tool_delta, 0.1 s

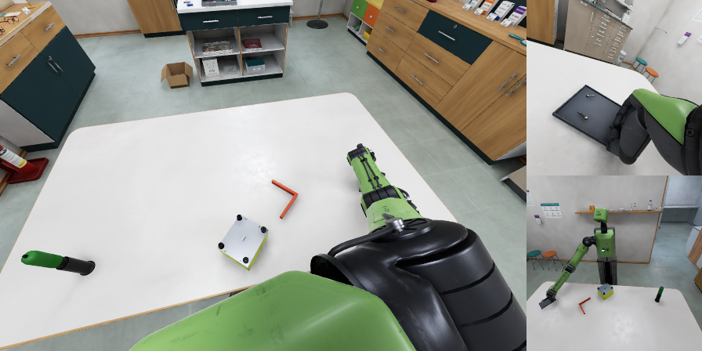R 472 743 445, 6 99 9, 91 -2 -41, 0, tips 17 36 106, 18 59 108, 6 43 75, -10 40 66. Base. Head -22 56. Camera 1505, 0 83 56, 100 0 0

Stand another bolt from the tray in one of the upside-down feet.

R500500502500500500501t500499500i500500500m500500500r500500500 B500500500 E500499
